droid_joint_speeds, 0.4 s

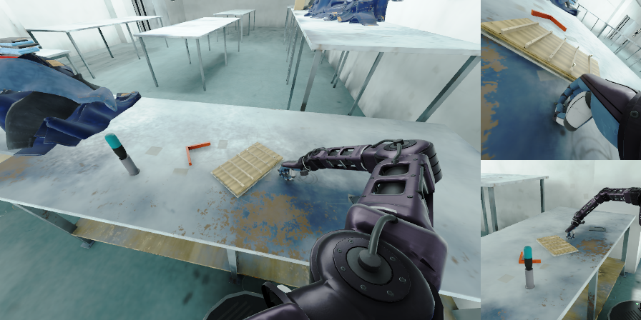R joints 70 83 -113 75 -22 25 119, 403 -476 -4, -2 23 -97, 100 9 0, 0, tips 14 33 89, 16 44 91, 5 37 57, -8 35 51, -18 33 47. Torso joints 618. Base. Head -34 44. Camera 117 -48 582, 59 -40 -70, -56 -83 0

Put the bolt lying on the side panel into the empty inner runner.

[0.14, 0.09, -0.01, 0.09, -0.29, 0.05, 0.26, 1.00, 0.002, -0.001, 0.001, 0.000, 0.000, 0.000, 0.000, 0.000, 0.000, 0.000, 0.000, 0.000, 0.000, 0.000, 0.000, 0.003, 0.000, 0.000, 0.000, 0.00, 0.00]
